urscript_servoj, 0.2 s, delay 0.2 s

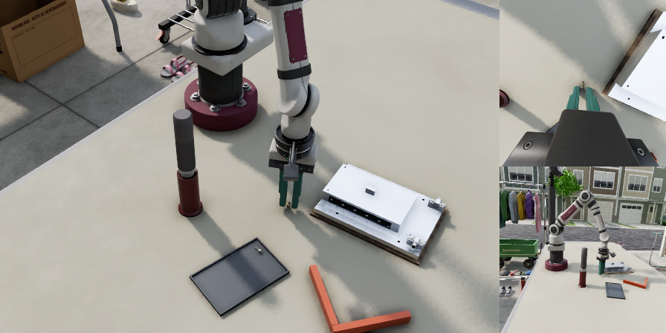R joints 26 37 119 -7 27 -150, 310 -155 23, 0 0 -100, 89 45 0, 12. Camera 716 -785 821, -45 57 -69, 77 63 1
servoj([0.4609, 0.6506, 2.0758, -0.1259, 0.4764, -2.6192])
rq_move(217)

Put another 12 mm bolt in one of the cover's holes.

servoj([0.4635, 0.6660, 2.0758, -0.1212, 0.4587, -2.5918])
